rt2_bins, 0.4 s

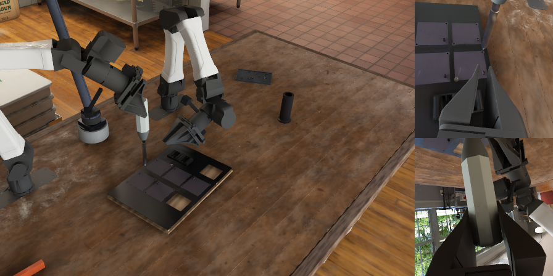R 267 -8 223, 45 65 -61, -82 57 0, 34. L 282 71 87, -15 -85 -50, -99 17 0, 12. Camera 1034 -653 883, -51 62 -60, 75 66 4

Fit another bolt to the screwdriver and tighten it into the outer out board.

0 128 128 121 127 129 128 174 128 128 128 128 128 128 215
